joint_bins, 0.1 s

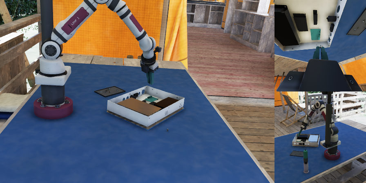R joints -6 35 103 38 43 90, 449 155 117, 18 47 -86, -73 65 20, 6. Camera 283 -1167 557, 7 93 -35, 100 -5 8

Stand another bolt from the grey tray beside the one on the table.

142 130 130 147 131 101 12
